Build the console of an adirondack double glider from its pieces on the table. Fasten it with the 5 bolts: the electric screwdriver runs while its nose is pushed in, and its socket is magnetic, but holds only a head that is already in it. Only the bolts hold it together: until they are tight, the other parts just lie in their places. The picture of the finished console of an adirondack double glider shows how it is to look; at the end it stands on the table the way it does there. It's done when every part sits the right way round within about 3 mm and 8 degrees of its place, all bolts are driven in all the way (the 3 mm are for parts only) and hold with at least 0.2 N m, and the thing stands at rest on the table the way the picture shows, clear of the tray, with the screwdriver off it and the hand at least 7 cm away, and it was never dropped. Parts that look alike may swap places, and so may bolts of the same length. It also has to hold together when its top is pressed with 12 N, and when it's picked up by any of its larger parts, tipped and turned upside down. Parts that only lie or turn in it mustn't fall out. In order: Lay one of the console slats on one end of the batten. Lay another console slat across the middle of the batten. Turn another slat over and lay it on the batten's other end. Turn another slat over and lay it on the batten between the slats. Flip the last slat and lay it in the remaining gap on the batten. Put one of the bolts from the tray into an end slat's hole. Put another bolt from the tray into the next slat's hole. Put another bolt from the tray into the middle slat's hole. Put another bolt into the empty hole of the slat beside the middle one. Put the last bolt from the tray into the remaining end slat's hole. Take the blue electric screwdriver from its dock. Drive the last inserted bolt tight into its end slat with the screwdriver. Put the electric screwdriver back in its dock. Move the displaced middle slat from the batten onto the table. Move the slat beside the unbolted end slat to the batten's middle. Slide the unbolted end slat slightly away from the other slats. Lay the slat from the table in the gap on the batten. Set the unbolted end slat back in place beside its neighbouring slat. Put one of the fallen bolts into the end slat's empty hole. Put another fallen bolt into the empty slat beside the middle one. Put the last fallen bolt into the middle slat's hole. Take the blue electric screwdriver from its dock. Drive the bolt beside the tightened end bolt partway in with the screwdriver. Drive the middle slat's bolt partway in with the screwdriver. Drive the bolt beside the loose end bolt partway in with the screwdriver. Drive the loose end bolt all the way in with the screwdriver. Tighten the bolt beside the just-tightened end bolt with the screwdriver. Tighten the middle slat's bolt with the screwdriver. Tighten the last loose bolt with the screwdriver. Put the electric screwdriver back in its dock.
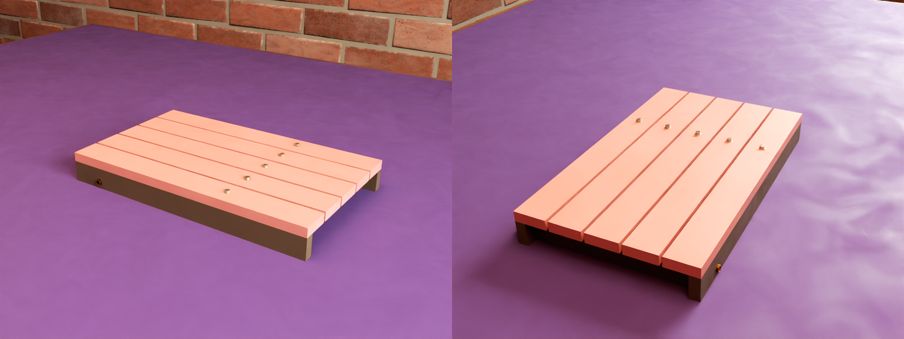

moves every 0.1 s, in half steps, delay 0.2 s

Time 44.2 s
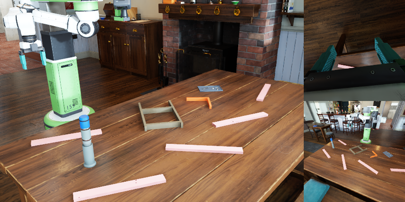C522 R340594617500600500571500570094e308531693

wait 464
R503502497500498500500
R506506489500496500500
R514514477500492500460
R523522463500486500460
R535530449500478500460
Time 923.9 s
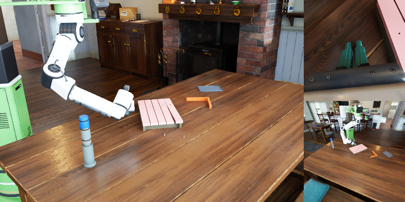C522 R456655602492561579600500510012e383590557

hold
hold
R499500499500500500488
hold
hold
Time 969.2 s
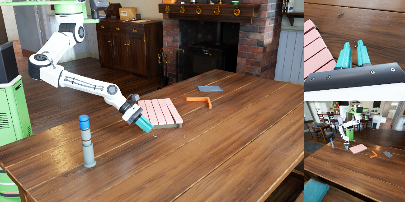C522 R490651539573562472464500407018e373578554

hold
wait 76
R501500501500500500494
R503502500
R507504499
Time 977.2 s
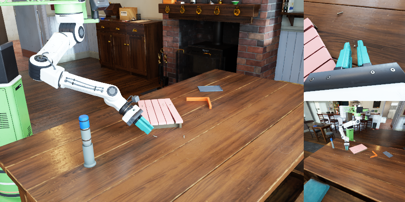C522 R490652539573562472464500407018e373579554

R511508498500500500504
R516510497
R514510495
R513508494
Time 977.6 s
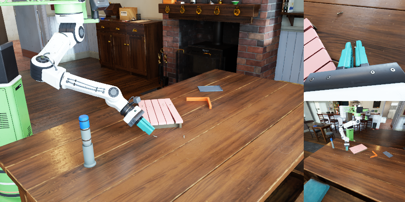C522 R492654538573562472464500407012e374580554

R509508495
R507508499
R501506499
R500504500
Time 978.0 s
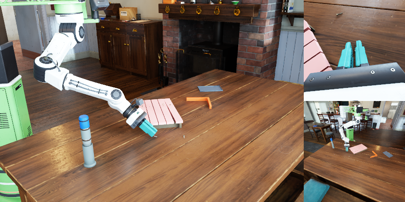C522 R495656537573562472464500407012e378581554

hold
hold
hold
R500500500500500500488
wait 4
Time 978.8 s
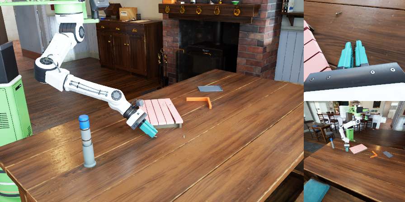C522 R495657537573562472464500407012e378582554

hold
hold
hold
hold
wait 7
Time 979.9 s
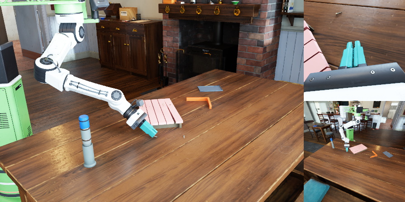C522 R495657537573562471464500407006e378582554

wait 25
R500496500
R500488500
R500472500
R499458499e496466490
R500448506503500503500
R499442514504496507500
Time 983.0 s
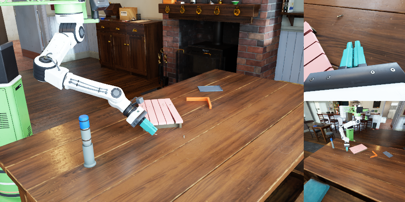C522 R495653537573562471464500407006e377580554

R500446530505492517500
R500456545507488526500
R501470567511484536500e578372491
R499480582513480545500
